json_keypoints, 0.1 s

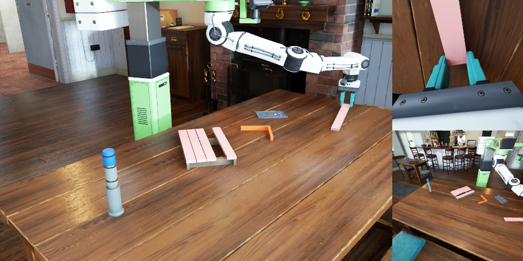R 917 268 38, -1 0 -100, -100 6 1, 35. Base. Camera 1016 -1699 625, -41 84 -36, 90 43 -3
{"arm": {"points": [917.3, 267.5, 158.2, 943.9, 266.0, 38.0, 889.5, 269.5, 38.3]}, "base": [0.0, 0.0, 0.000]}

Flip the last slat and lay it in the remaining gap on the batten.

{"arm": {"points": [917.0, 259.9, 200.3, 942.8, 258.4, 80.1, 889.5, 261.8, 80.5]}, "base": [-0.1, 0.1, 0.000]}
